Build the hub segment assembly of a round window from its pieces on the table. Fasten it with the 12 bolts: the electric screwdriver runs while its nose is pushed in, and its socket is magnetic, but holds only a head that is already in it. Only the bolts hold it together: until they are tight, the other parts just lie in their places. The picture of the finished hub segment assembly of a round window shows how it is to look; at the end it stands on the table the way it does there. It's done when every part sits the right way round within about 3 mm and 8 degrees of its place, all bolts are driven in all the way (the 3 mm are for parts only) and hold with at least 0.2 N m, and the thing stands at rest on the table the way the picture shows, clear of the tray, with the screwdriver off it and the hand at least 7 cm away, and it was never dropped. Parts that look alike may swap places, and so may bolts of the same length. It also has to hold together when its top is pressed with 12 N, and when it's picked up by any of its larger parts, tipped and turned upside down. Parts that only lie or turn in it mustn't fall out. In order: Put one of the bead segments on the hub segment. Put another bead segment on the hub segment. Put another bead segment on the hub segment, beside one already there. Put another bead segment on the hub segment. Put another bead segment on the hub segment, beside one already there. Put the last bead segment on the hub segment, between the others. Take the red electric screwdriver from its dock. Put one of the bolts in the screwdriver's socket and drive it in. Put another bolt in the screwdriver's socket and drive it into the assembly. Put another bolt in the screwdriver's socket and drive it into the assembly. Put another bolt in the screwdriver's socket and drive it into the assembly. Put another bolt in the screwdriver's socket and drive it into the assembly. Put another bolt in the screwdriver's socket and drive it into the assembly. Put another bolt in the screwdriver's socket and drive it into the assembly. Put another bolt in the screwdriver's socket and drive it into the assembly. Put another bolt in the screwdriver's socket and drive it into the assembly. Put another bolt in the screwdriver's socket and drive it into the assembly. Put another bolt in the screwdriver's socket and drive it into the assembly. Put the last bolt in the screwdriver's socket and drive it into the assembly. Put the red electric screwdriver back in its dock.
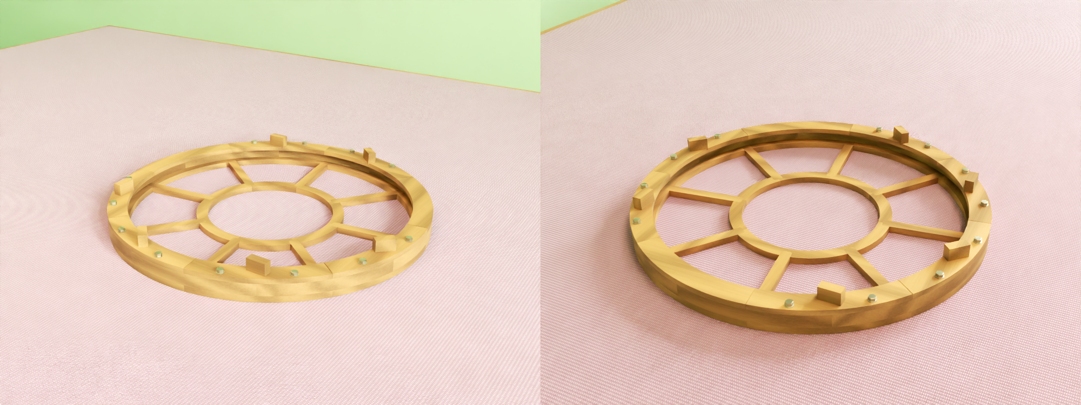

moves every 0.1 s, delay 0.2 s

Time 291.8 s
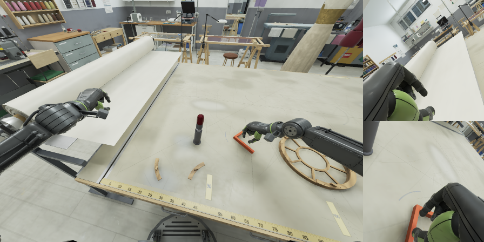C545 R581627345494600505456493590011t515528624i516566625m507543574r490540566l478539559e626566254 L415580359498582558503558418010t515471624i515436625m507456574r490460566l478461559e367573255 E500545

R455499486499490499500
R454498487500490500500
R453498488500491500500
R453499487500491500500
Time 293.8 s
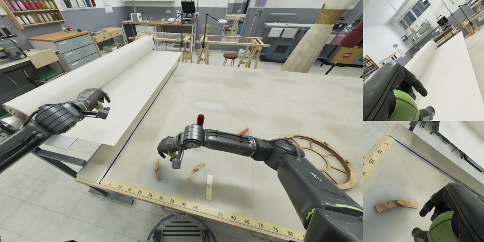C545 R478627318498600500408499538011t515528624i516566625m507543574r490540566l478539559e578588298 L415580359498582558503558418010t515471624i515436625m507456574r490460566l478461559e367573255 E500545

R479518493500495500500
R489512496
R498503498
hold
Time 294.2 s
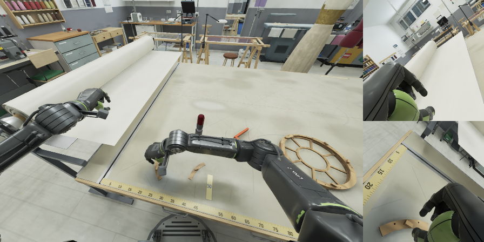C545 R467634315499600500404499530011t515528624i516566625m507543574r490540566l478539559e566591301 L415580359498582558503558418010t515471624i515436625m507456574r490460566l478461559e368573255 E500545

R501499499
hold
hold
hold
hold
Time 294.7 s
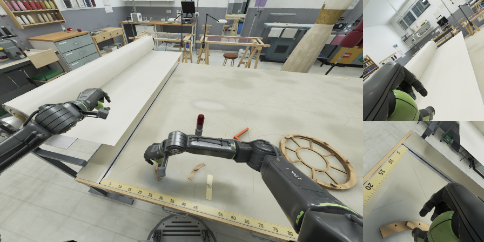C545 R466634315499600500405499530011t515528624i516566625m507543574r490540566l478539559e565592300 L415580359498582558503558418010t515471624i515436625m507456574r490460566l478461559e367573255 E500545

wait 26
Rt500501500
R501506500t500503500i500498500r500500499
R500517500t500505499i500495499m500500497r500500497l501500498
R499521500t500505499i500495499
R500517500t500504499i500496499m500500497r500500497l501500497
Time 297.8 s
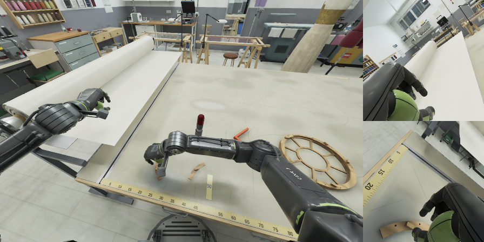C545 R466635315499600500405499530010t515529624i516565625m507543574r490540566l478539559e565593300 L415580359498582558503558418010t515471624i515436625m507456574r490460566l478461559e367573255 E500545

R501510499m500500497r500500497
R501505499501500500500t500502500i500498500m500500497r500500497l500500498
R501502500m500500497r500500497l500501498
R501502499t499496501i499504501m500499504r500500505l499500503
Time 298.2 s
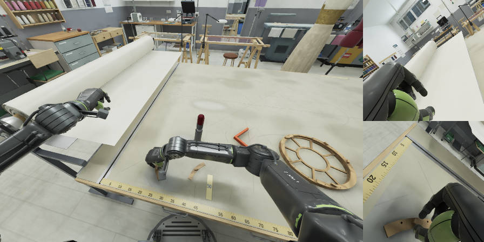C545 R466643316499600500405499530003t515534623i516560624m507543570r490540562l479539556e565596298 L415580359498582558503558418010t515471624i515436625m507456574r490460566l478461559e367573255 E500545

Ri499504501m500499504l500501503
R501500499t500496501r500500505
Rt500504500i500496500m499501503l501500502
Rt500505500l500499502
